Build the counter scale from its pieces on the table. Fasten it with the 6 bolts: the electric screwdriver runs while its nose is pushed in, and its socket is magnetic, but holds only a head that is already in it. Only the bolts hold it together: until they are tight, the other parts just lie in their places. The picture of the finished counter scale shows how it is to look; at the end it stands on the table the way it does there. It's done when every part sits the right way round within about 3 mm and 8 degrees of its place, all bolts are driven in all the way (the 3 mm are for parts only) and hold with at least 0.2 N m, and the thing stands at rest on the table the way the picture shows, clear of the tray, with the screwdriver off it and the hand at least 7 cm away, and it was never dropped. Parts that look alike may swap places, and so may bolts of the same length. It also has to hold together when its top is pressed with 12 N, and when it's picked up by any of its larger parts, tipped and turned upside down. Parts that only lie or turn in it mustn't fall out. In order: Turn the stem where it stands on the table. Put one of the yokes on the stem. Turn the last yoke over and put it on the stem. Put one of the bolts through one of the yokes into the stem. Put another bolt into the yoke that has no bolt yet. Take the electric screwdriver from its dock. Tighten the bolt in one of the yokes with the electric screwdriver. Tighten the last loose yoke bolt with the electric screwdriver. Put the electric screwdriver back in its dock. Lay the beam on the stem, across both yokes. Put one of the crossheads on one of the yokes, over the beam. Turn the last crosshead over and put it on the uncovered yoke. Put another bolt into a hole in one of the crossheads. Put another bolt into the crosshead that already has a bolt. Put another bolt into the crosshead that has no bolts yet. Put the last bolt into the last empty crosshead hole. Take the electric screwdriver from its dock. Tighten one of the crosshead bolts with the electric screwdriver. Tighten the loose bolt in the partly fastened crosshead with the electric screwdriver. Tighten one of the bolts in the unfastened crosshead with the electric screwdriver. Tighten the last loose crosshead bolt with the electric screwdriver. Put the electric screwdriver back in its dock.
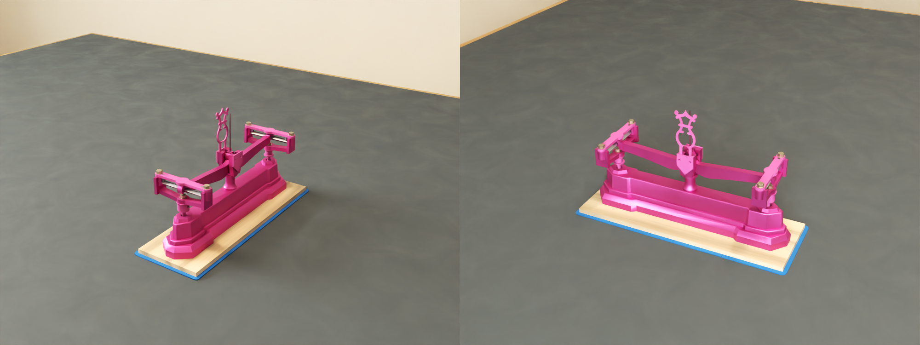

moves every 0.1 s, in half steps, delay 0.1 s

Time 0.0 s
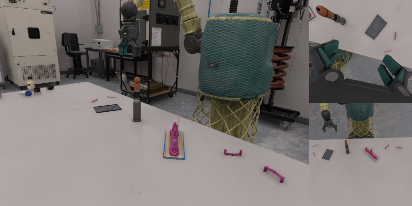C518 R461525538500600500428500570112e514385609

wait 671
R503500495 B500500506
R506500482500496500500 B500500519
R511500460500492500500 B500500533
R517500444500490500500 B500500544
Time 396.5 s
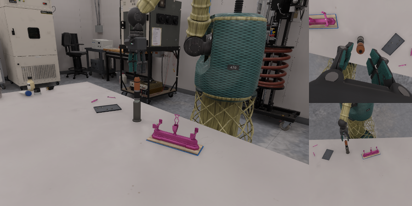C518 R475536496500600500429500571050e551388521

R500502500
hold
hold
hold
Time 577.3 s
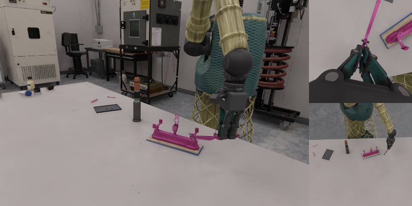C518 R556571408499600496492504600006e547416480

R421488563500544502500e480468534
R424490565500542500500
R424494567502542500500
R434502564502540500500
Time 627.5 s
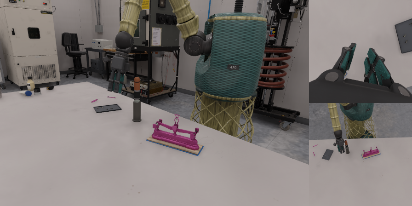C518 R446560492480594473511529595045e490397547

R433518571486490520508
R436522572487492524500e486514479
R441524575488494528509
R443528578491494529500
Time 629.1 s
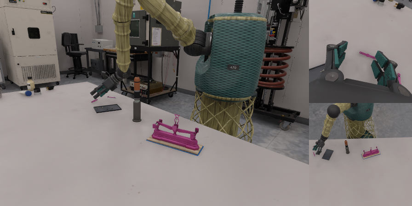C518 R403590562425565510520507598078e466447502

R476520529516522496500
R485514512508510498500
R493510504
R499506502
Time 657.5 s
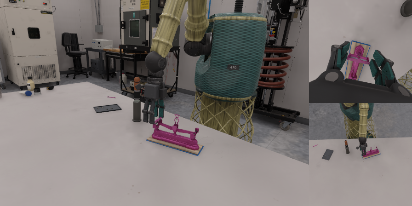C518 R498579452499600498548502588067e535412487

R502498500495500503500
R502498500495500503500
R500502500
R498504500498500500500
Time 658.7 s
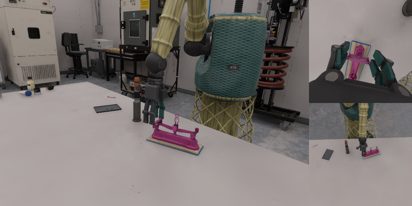C518 R498580452499600498548502587067e535413486

hold
hold
hold
hold
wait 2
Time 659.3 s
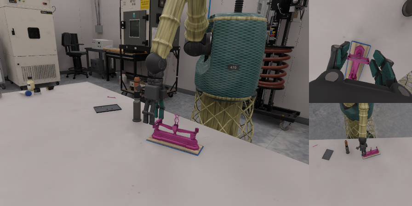C518 R498580452499600498548502588067e535413486

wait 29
R500500500500500500514
R500500500500500500511
hold
R502500500
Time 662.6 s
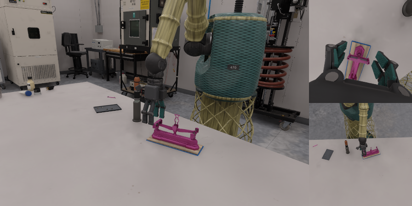C518 R498581452499600498548502587078e535413486

hold
hold
hold
R500498500
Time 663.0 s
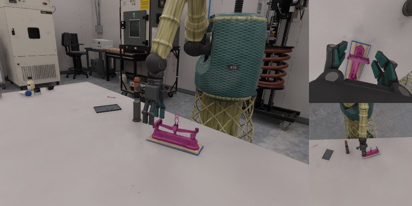C518 R498581452499600498548502588078e535413486

R502494500
R502486500
R502478500
R500470500
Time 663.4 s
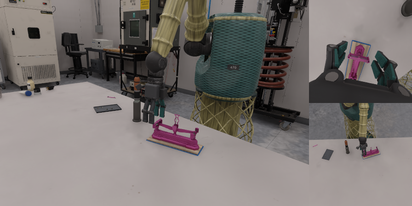C518 R499578452499600498548502587078e537411487

R499468502
R500474502
R500482500
R500490500
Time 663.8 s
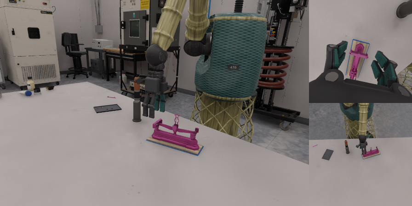C518 R499572452499600498548502588078e540408490

hold
hold
hold
R500500500
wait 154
R498500500
R491500504
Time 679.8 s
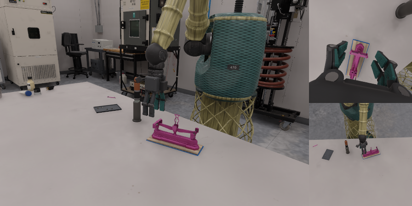C518 R498572452499600498548502588078e540408491

R480500509500504498500
R459502519499508496500
R439504528499512496500
R424508534499516494500
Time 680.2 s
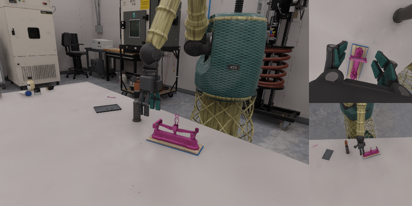C518 R489572456501600498553501585078e531408493

R415510540499520494500
R413512549499522496500
R417512554499524496500
R422512557499526496500
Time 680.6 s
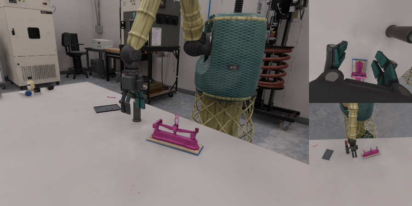C518 R471575466505600496567500575078e513410498

R425512560499526496495
R432512565501528496500
R435512570501530498500
R439512577501530498500
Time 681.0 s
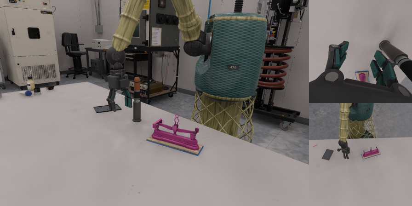C518 R455578480508600495581497558073e499412505

R444514587501528498493
R452514586503528497500
R458514587503528497495
R463514590504526499500
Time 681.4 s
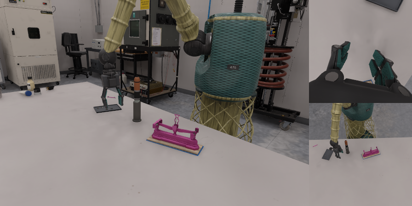C518 R443581499509599494592494539059e487414513

R464514594504526499500
R468514593506526499500
R472514592506524499500
R474510593506522500500e463508542
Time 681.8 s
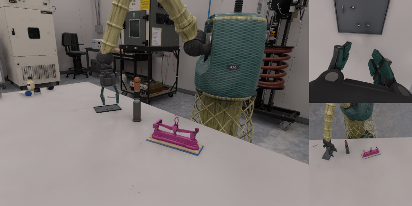C518 R435585520510599495598491520060e478417522

R475508597504522501500
R476508599504522501500
R477508595506522500500
R480508592506522500500
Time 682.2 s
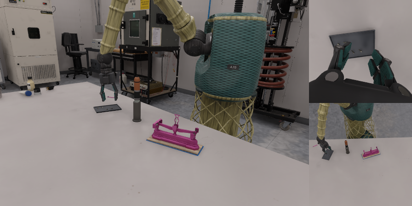C518 R430587541509600497600491503060e470418532

R481508596507520502500
R481508598505518505500
R481508596505518505500
R478508594507516504500
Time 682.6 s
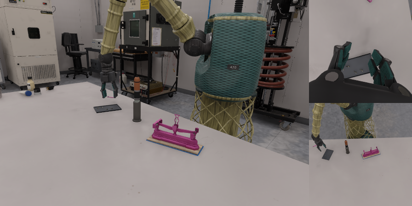C518 R425589563507600499599493488060e464420542

R476510593507516504500
R477514588506514507500
R481516579506512507500
R486518559503508505500
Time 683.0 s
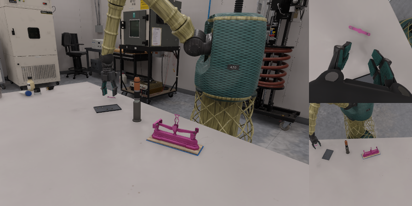C518 R420592582503600502597498477060e458424551

R491520539503506503500
R497516519
R499510504
R500504498
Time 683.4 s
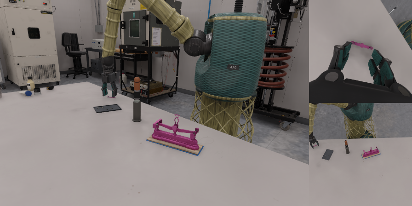C518 R418596587502600503597499474060e454427556

R502500500500500502500
hold
hold
hold
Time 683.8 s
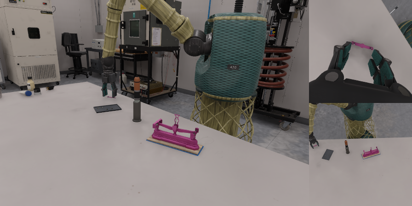C518 R418596588501600504597500474060e454427557

hold
hold
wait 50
R502500500
R502502500
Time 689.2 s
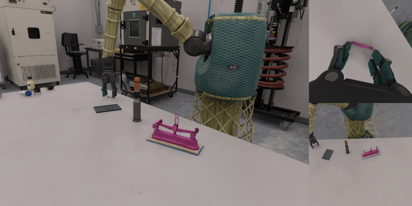C518 R418596587501600504597500474060e454427556

R500504500
R500508502
R500510502502500500500
R500510502
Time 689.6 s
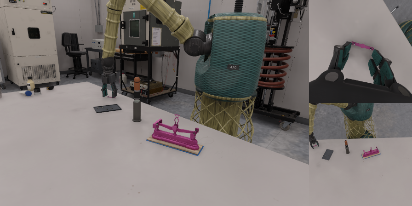C518 R418597588501600504597500474060e453429556

R502510500
R502506500
R500502502
hold
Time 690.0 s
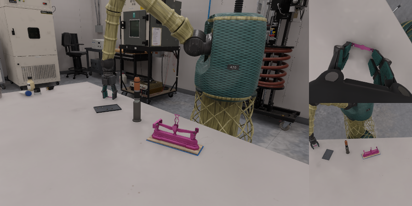C518 R418599588501600504597500474060e452430557

hold
R502500500500500500489
hold
R502500500
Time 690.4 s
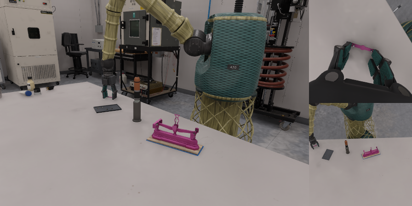C518 R418599588501600504597500474050e452430557

hold
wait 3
R500498500
R500496500
R500492500
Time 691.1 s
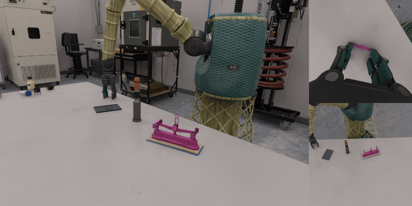C518 R418599588501600505597500474050e452430556

R502488500
R502488500
R502490500
R502494500
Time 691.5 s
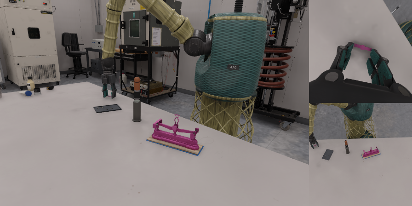C518 R418597588501600504597500474050e454428556

hold
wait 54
R501496496
R505488488
R510478475498498500500
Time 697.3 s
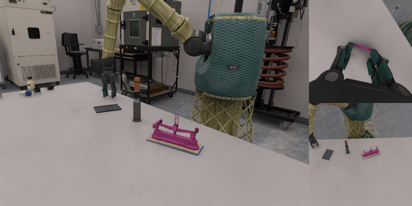C518 R418596587501600504597500474050e454427554

R515464455496496499500
R521452437495494497500
R522444424493492498500
R524444417489492499500
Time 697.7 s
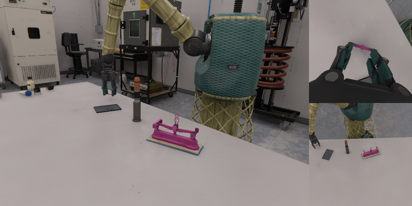C518 R421588576502600501597498478050e464419547

R526448415483494498500
R527452413479494497500
R525456413476494496500e535462526
R527462411472494495500e533468516
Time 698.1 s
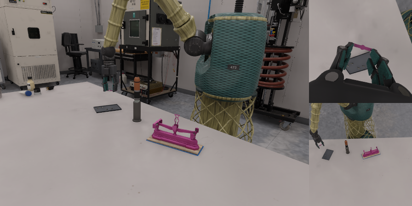C518 R427577557504599489598494483050e473409548

R530464408468494498500e525478510
R532468405463494499500e517484512
R531470403458494498500e507490519
R529474404456492499500e495498522
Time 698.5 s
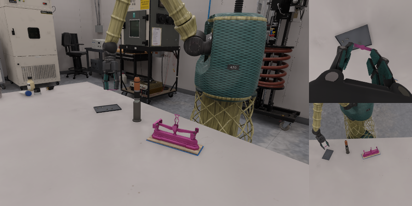C518 R434569536507594465599489490050e478405550

R530478406453492502500e486506518
R532486405451492502500e475520506
R534494405451490502500e464534488
R532502405453490502500e457546468
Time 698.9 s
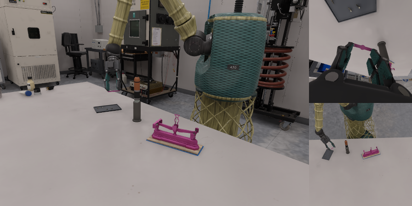C518 R441565515510577437599488500050e474408549

R529510402453488504500e451558446
R529518402456486505500e445568452
R528526406462486504500
R526532409466484503500e426578517
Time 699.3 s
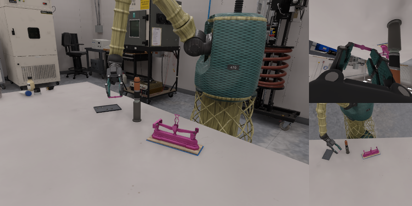C518 R448568493516553417599492514050e463421541

R526538415469484502500
R524544416476484502500
R523548418480482501500e443588494
R522554422485482500500
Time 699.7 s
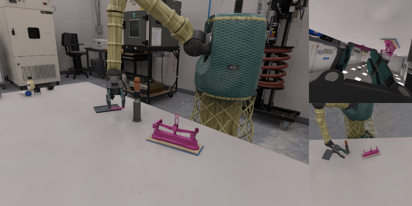C518 R454577474526536410596497527050e449440541

R519560427490482501500e451592494
R513558439492484502500
R509550454494488501500
R506540467498492500500
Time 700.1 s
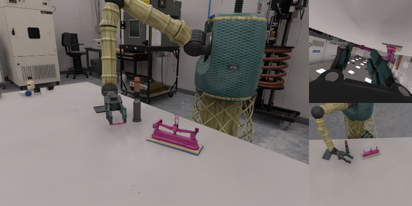C518 R458589459538529412592500540050e441457539

R504524483
R503512495
R502504500500500500500
R500502500
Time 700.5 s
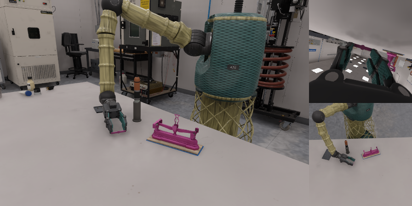C518 R459594456540528413591500542050e440462537

hold
hold
hold
hold
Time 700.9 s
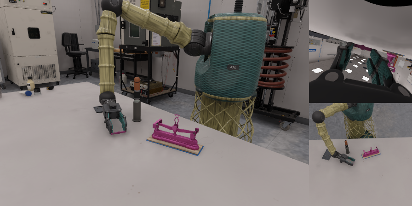C518 R458594456541528413591500542050e440462537

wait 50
R500500500
R500502500
R502506500
R502506500
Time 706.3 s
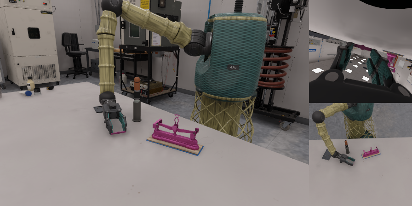C518 R458595455541528413591500542050e439463537

R502506500
R502504500
hold
R500500500
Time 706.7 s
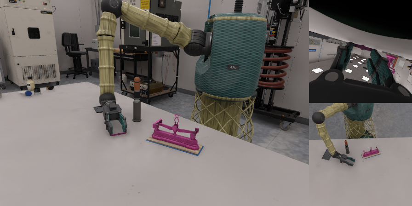C518 R458596455541528413591500542050e439464537

hold
R499500502
R497502505
R497502505
R499500504
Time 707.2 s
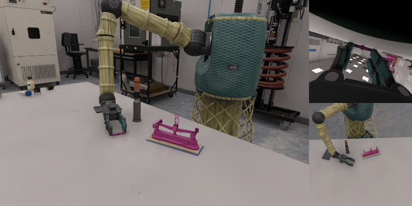C518 R458597456541528413591500542050e439464537

R499500504
R498500507
R498500507
R498500507
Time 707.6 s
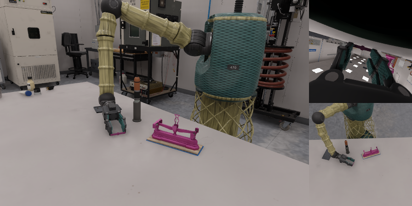C518 R457597457541528413591500542050e438464538

R498500507500500500524
R498500507
R498500509
R500500508
